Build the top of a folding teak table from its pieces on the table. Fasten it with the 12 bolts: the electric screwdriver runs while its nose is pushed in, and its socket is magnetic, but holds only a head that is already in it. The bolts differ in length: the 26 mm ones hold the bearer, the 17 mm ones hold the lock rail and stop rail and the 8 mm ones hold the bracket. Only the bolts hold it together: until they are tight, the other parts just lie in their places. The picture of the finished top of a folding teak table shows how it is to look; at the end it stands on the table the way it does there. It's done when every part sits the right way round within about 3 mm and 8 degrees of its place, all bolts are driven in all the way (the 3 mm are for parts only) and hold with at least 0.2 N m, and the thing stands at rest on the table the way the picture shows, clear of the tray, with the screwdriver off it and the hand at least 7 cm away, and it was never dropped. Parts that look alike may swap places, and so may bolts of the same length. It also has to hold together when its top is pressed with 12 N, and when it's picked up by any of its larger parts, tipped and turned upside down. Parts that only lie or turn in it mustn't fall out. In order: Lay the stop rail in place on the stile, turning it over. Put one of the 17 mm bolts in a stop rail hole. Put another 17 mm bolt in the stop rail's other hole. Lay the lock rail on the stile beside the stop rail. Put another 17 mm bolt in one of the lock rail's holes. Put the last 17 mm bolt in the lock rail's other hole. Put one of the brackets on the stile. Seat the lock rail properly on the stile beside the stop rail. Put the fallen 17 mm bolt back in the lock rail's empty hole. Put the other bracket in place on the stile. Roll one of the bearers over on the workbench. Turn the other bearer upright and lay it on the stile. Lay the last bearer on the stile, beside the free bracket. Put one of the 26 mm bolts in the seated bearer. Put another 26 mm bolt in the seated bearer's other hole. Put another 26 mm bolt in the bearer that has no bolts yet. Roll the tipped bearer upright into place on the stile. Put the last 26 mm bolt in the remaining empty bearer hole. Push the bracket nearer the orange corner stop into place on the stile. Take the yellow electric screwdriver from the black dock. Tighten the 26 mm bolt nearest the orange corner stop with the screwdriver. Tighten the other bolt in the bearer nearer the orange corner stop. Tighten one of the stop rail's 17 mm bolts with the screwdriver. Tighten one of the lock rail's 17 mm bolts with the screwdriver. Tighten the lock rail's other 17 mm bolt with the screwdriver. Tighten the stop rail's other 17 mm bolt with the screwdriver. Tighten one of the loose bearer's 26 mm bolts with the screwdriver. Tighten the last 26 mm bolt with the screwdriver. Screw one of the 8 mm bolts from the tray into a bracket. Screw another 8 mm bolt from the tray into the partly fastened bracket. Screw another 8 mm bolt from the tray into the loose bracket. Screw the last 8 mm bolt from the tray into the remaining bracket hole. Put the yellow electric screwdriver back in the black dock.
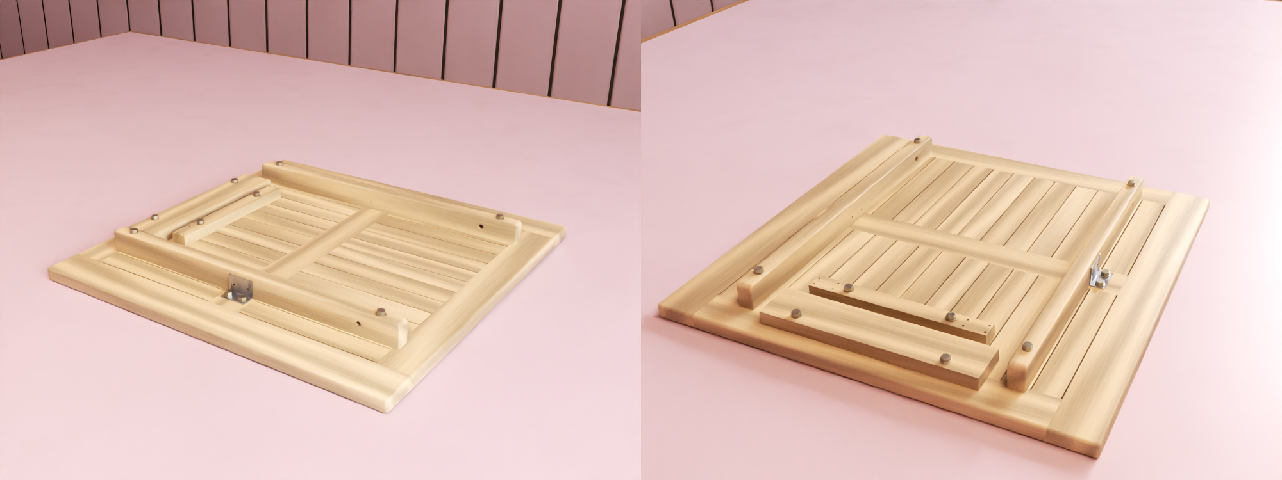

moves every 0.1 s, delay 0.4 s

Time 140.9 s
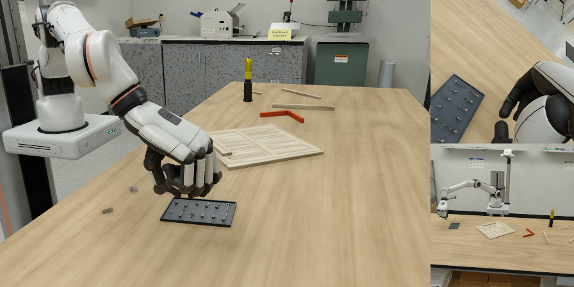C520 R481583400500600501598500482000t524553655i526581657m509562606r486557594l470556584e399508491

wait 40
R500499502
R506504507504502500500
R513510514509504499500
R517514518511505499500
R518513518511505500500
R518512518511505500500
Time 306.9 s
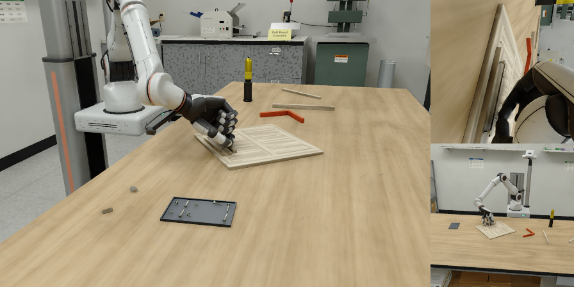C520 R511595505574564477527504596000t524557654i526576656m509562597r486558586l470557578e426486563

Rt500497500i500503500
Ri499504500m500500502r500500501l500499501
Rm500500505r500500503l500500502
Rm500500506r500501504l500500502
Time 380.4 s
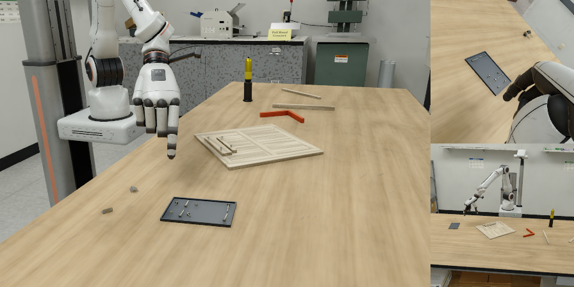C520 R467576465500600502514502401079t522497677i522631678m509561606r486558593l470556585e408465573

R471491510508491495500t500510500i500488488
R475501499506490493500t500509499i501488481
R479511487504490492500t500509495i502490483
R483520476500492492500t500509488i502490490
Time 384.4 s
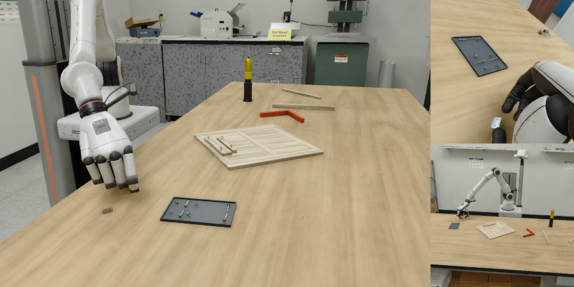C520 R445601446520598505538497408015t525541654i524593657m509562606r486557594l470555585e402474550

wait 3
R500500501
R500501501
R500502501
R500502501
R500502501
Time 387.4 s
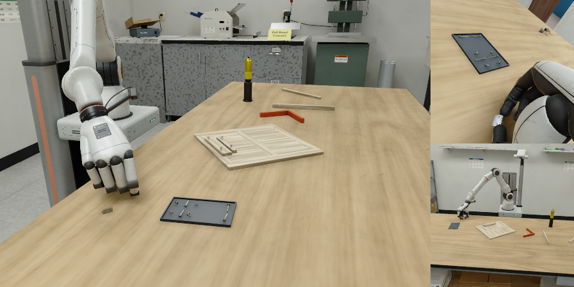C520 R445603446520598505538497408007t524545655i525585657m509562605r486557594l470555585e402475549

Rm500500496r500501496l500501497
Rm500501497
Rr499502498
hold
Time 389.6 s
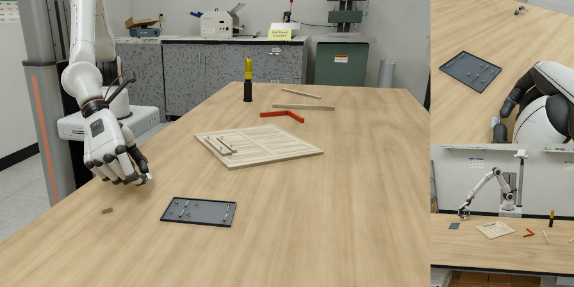C520 R454595449552584514505513401004t525547654i525582657m509563594r486559584l470557576e401473551

R505495501509513490500
R506494501509512490500i500497499
R505494501509512490500
R504495500509512490500
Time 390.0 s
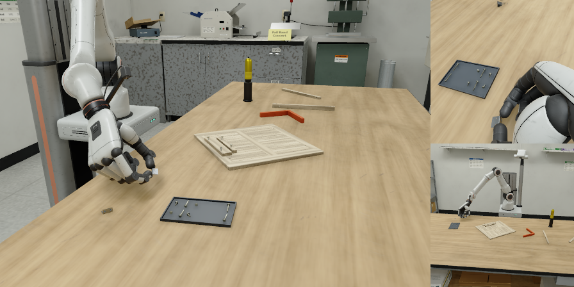C520 R458593450567573513490527404004t525547654i525582657m509563594r486559584l470557576e401473552

R504495500509512490500t500503499i501496498
R503496499509512490500
R503495499509512489500
R502495499509512490500
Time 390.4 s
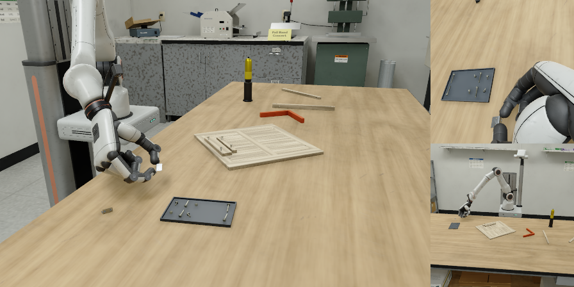C520 R461590450580559508477543412004t525547654i525582657m509563594r486559584l470557576e401473552

R502495499509511490500
R502495499509511490500
R501496498510512490500
R500496498510512490500
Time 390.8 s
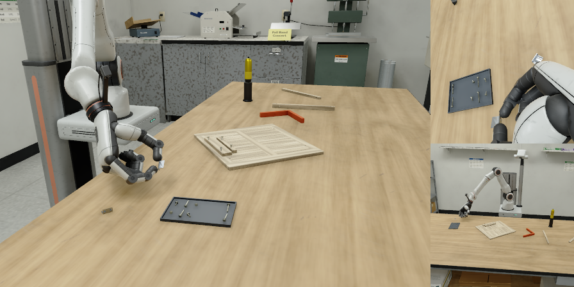C520 R463588449589545500470559425004t525547654i526582657m509563594r486559584l470557576e401473552

R500496499510512490500
R499496499509511490500
R499497499509511490500
R499498498509511490500
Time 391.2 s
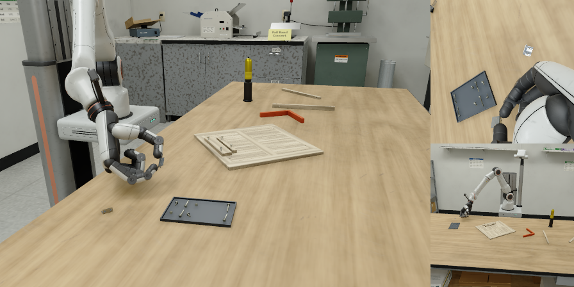C520 R464585447594531488468574440004t525547654i526582657m509563594r486559584l470557576e401472552

R499497498510511490500
R498498499510511490500
R498498499510511490500
R498499498510511490500
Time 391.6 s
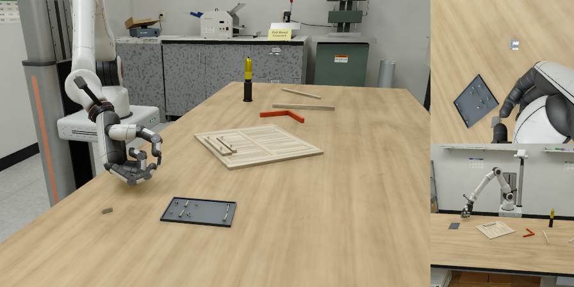C520 R463583445595519475471586457004t525547654i526582657m509563594r486559584l470557576e401472553

R497499498510511490500
R497499499510511490500
R497499499510511490500l500500499
R497499499510511490500
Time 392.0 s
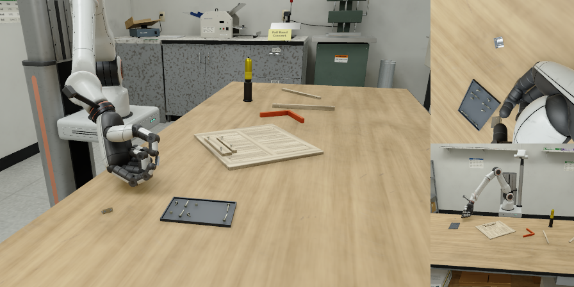C520 R463582443592509461480595476004t525547654i526582657m509563594r486559584l470557576e401472553

R496500499510511489500
R496500499510511489500
R496501499510511490500
R496501499510510490500
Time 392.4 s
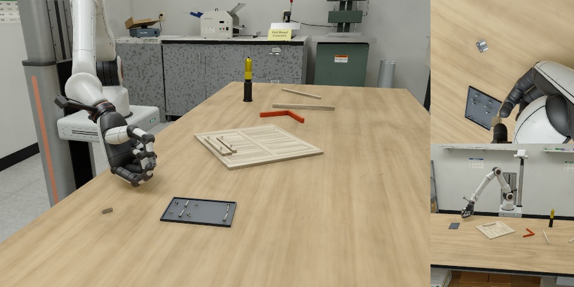C520 R461582442584503446493600494004t525547654i526582657m509563594r486559584l470557576e401472553

R496501499510510490500
R496502500510511490500
R496502500510511489500
R496502501510510489500
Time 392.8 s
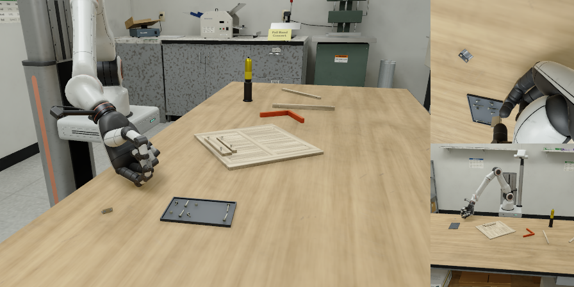C520 R459582440575500434507599507004t525547654i526582657m509563594r485559584l470557576e401472553

R496503501510510489500
R496503501510510489500
R496503501510510490500
R496502501510510489500
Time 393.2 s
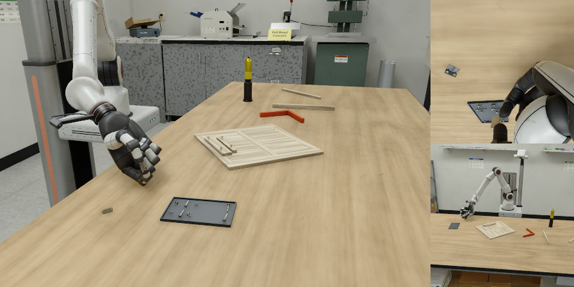C520 R456583439561500421528594521004t525547654i526582657m509563594r485559584l470557576e401472553

R496503502510510489500
R496504502510510489500
R496504502510510489500
R496503502510510489500
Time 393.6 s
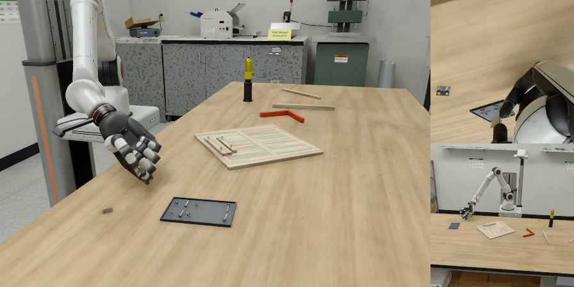C520 R454585439548504412547583530004t525547654i526582657m509563594r485559584l470557576e401472552

R497503503510510489500
R497504503510509489500
R497504503510509488500
R497504503510510488500
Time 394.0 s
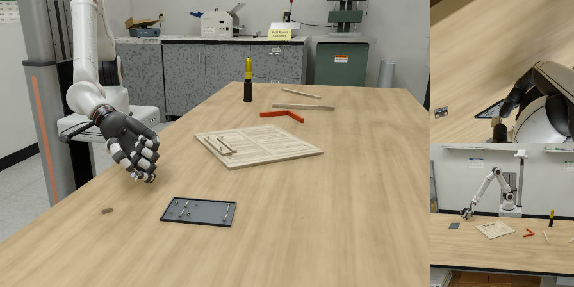C520 R451587439535511407565568533004t525547654i526582657m509563594r485559584l470557576e401473552

R497504503510510489500
R498504503510509489500
R498504503510509488500
R498504504510510488500
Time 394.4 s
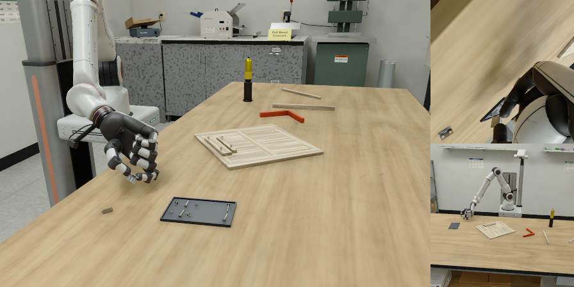C520 R449590440524521405581550531004t525547654i526582657m509563594r485559584l470557576e401473552

R498504504510510488500
R498503503509509488500
R498504503509509488500
R499505504508508489500
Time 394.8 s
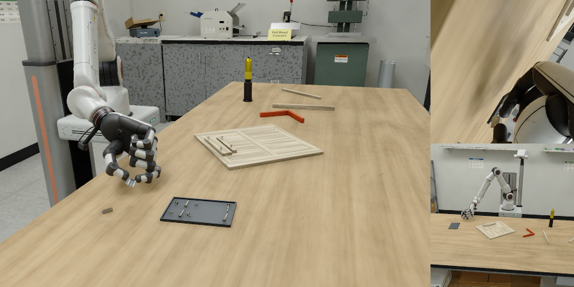C520 R448592441515531406591533526004t525547654i526582657m509563594r485559584l470557576e401473551

R499506503507507491500
R499506502505505493500
R499505502503503496500
R500505502502502498500
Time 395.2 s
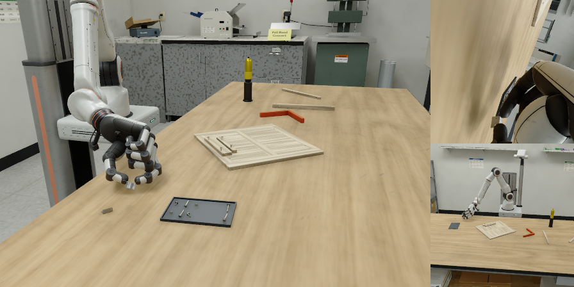C520 R447595442508544411599509513004t525547654i526582657m509563594r485559584l470557576e401473550

R500503501
R500502501t501503499
hold
hold
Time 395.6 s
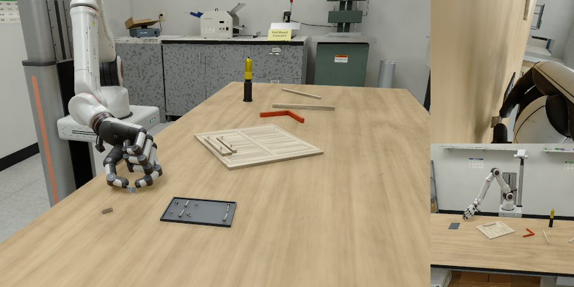C520 R446598443506550413600499507004t524547654i526582657m509563594r485559584l470557576e401475549

hold
Rt502504499i500497499
hold
R501502501t501504499
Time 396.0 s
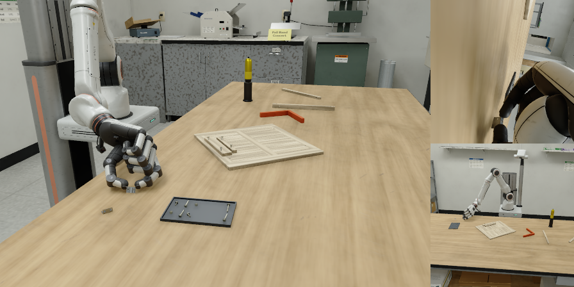C520 R446599443506550414600499506005t524546655i526582657m509563594r485559584l470557576e401475548

R501504500
R501504500
hold
hold
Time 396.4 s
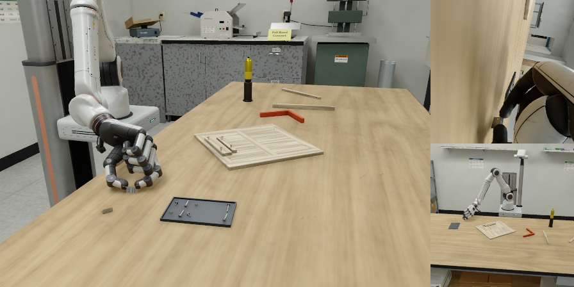C520 R446599443506550414600499506005t524546655i526582657m509563594r485559584l470557576e401475548

hold
hold
hold
Rt501503499i500498499
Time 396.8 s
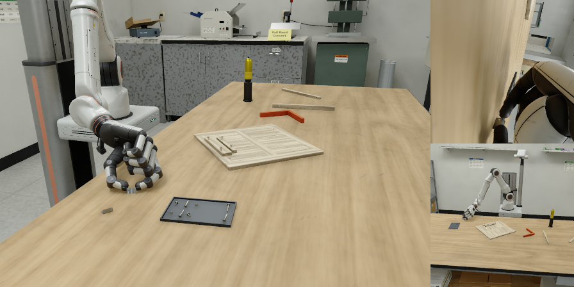C520 R446600443506550414600499506005t523546655i525582657m509563594r485559584l470557576e401475547

Rt500501500i500499500
Rt500499500i500501500
Rt500498500i500502500
Rt500497500i499503500
Rt501494501i499508500m500500503r500500503l500499502
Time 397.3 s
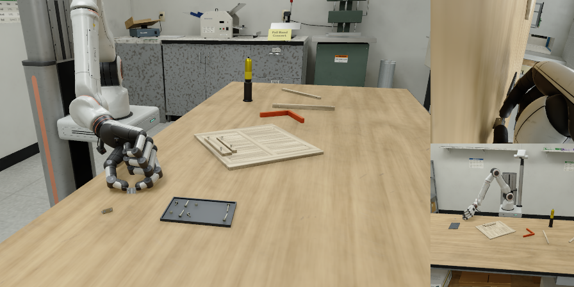C520 R446600443506550414600499506005t523546655i525582657m509563594r485559584l470557576e401475547

Rt501495500i499509500m500501505l500500504
Rt501497499i499507499m499502505l500500505
Rt501500499m499499507r500500503l500500504
Rm500498506r500500503
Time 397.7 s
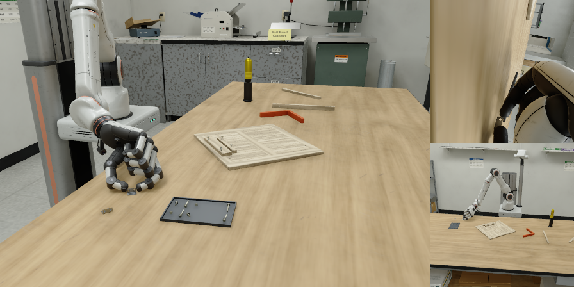C520 R446600443506550414600499506008t523544655i525584657m509563594r485559584l470557576e402476547

Rm500498505l500500502
Rr500500503l501500502
hold
Rr500499502l501499501
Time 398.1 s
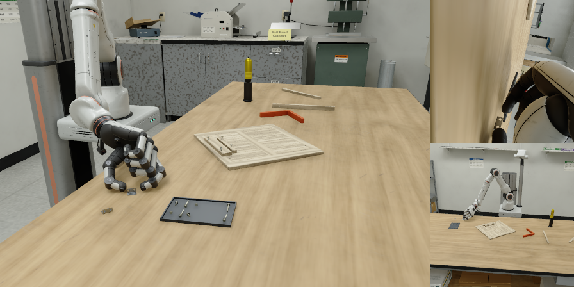C520 R446600443506550414600499506017t524540655i524593656m509564600r486559588l469557580e401476547

Rl500499501
Rr500499501
R500498501r500499501l500499501
R500490501r500499501l501500501
R500482501r500499501
R500479500
R500481500
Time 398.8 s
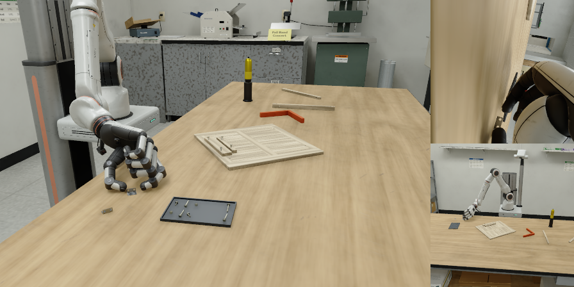C520 R446600443506550414600499506015t524541655i524593656m509561605r486558592l469556584e401476547

R500488500
R500495501
hold
hold
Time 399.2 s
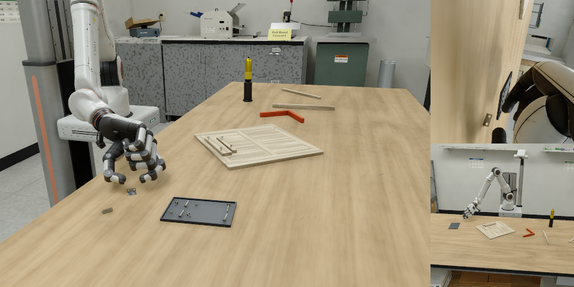C520 R446594443506550414600499506016t524541655i524593656m509561605r486557593l470556585e401473552

hold
hold
hold
hold
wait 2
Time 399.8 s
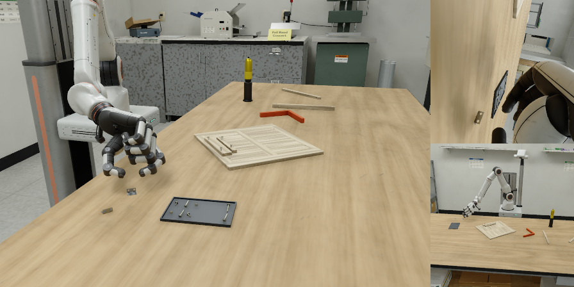C520 R446591443506550414600499506016t524541655i524593656m509561605r486557594l470556585e400471554

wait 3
Rt500498503i499503505
Rt500487514i497516516
Rt500467522i496537521
Rt500457518i497543514
Rt498458506i501533504
Rt497474499
Ri502508499
hold
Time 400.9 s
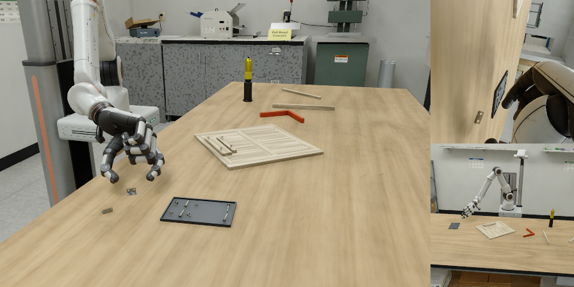C520 R446591443506550414600499506052t524519674i520621677m509562605r486557594l470556585e400471554

Ri500503499
hold
hold
hold
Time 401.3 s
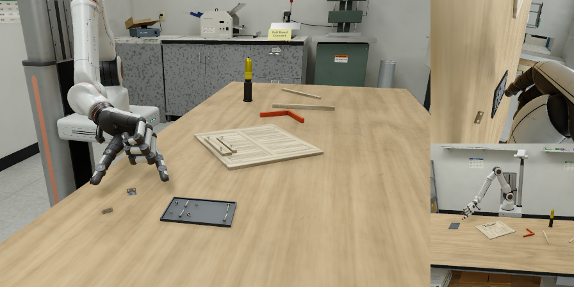C520 R446591443506550414600499506098t521485675i522647677m509562605r486557594l470556585e400471554

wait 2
Rt500507501i499490502
R499497501500498501500t500513502i499485502
R499495501499496503500t500516501i500483501
R499491501498493505500t500513500i500487500
R499489501497491507500t500510500i500488500
R498487501496488509500t500511500i500487500
R497486502496486511500t500513500i500487500
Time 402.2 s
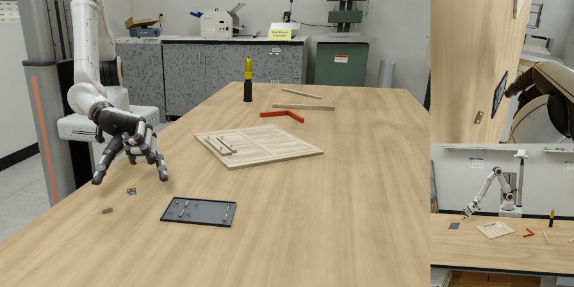C520 R447591443506550414600499507093t521488676i521643677m509562605r486557594l470556585e400471554

R497486501496486511500t500511500i500488500
R498487501496486511500t500510500i500488500
R498489501495486511500t500510500i500488500
R498490501495486510500t500510500i500488500
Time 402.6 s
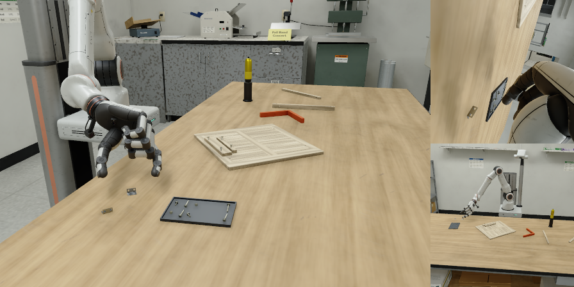C520 R446587444514547413597511521064t522506677i521622678m509562605r486557594l470556585e399470557

R498491501495485510500t500510500i500489500
R498491500495486511500t500510500i500495500
R499492500495486511500t500511500i500496500
R499492500495486510500t500501499i500496499
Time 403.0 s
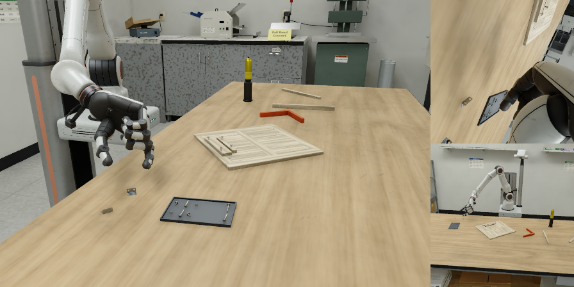C520 R446582444523545414589527538045t522519677i521608678m509562605r486557594l470556585e397468560

R498493500495486510500t500503499i500491499m500500497r500500497l500500497
R498493501495486510500t501506498i501489498m500500495r500500496l501500496
R499494501495486510500t501508499i501491498r500500496
R499494500494486510500t500507499m500500495r500500496l501501496
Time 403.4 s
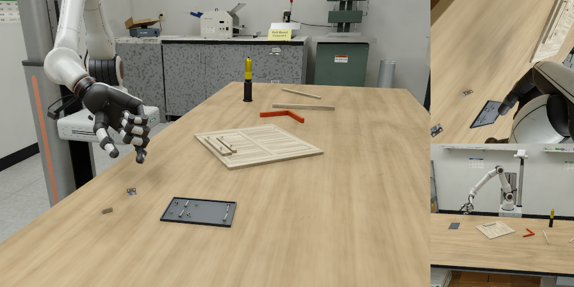C520 R445577445537542417570546554026t522533677i522598678m509562605r486557594l470556585e397468561

R499494500494486510500t500504500m500500496r500500496l501501496
R499494500494485510500t499497501i498509502m500499505r500500503l500500503
R499494500494485510500t499496502m500500508r500500506l500498504
R499495500494486510500r500501505
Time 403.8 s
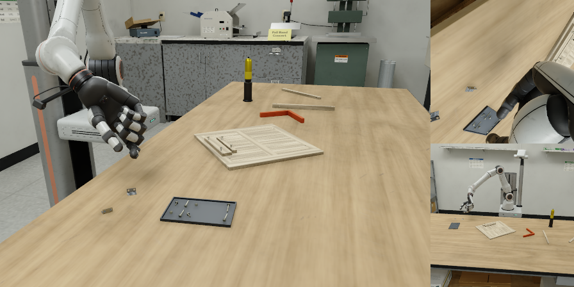C520 R445574445548542423549560563014t522539675i523587676m509561600r486557590l470556581e396468561

R499495500493486510500r500500503l500500503
R500495500494486509500
R500496500494486509500r500500501
R499496500493486510500
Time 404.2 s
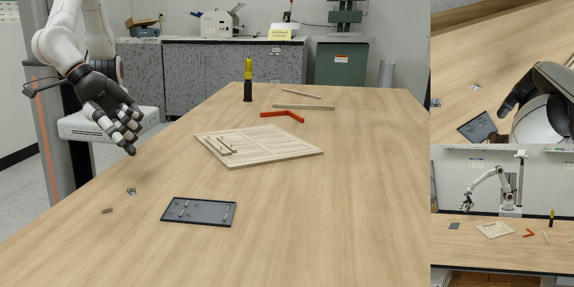C520 R445572445558543431525572565016t522539676i522592677m509561603r486557591l470556582e397469560

R499496500493486509500
R499496500494486509500
R499497500494485510500
R500497500493485509500
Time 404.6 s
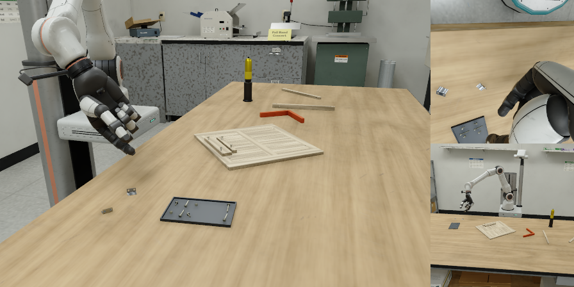C520 R445571446565545439503579561019t521538677i521595678m509561605r486557594l470555585e398469560

R500498500493486509500
R500498500494486509500
R500498500494486509500
R500499500493486509500
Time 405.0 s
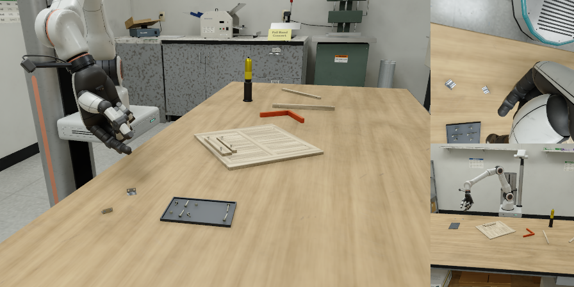C520 R444570446572550452475583549019t521538677i521595678m509561605r486557594l470556585e399469559

R500499500493485509500
R500499500493485509500
R500500500493486509500
R500499501494486509500
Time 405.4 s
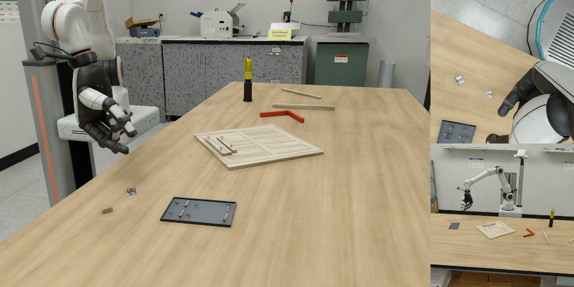C520 R444569446574556463454583533019t521538677i521595678m509561605r486557594l470556585e400469559

R500499501494486508500
R500500500493485508500
R501501500493485509500
R501501501494485509500
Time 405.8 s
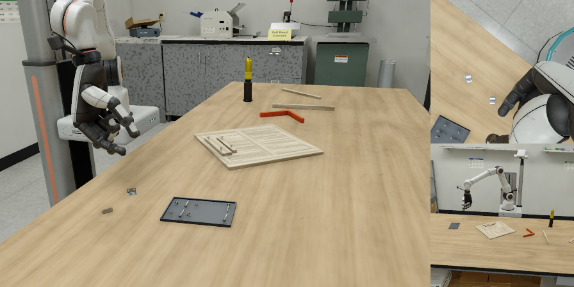C520 R444570447573563474438577512019t521538677i521595678m509561605r486557594l470556585e401469560

R501501501494486509500
R501501501493486509500
R501502501493485509500
R501503501494485508500
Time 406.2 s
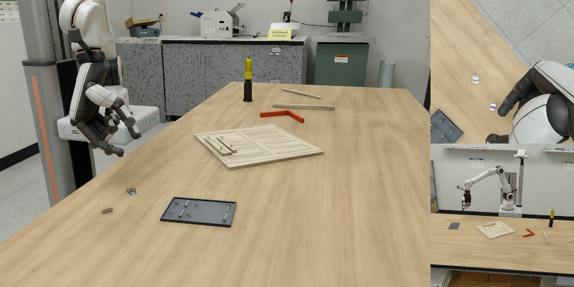C520 R444571447569570485428569489019t521538677i521595678m509561605r486557594l470556585e402469561

R501503501494486508500
R501504501494486509500
R501504501494485509500
R502504501493485509500
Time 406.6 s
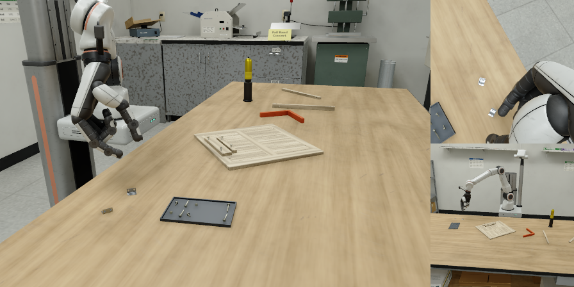C520 R444572447563577492425558468019t521538677i521595678m509561605r486557594l470556585e403468562

R501504502493485509500
R501505502494486509500
R501505501494486509500
R502506502494485509500
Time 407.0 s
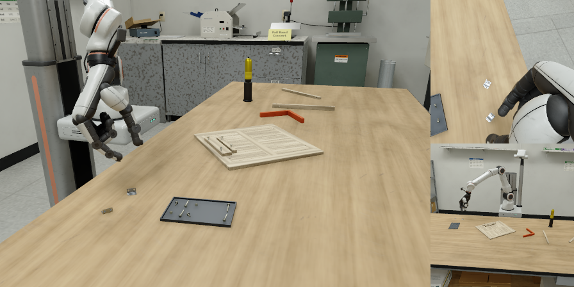C520 R444574448552586500429543444019t521538677i521595678m509561605r486557594l470556585e404468563

R502506502494485509500
R502506502494486509500
R502508502494485509500
R502509503494485509500
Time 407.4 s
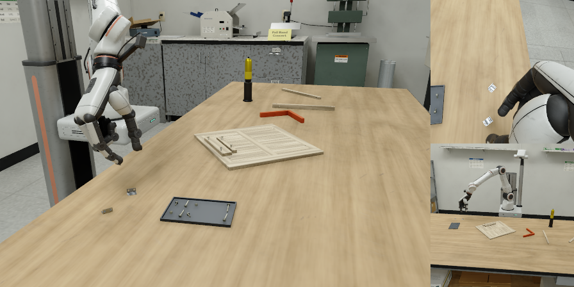C520 R444577448539592502439527426019t521538677i521595678m509561605r486557594l470556585e405468564

R501510503494486509500
R501510503494486509500
R501512503494485509500
R501513503494486509500
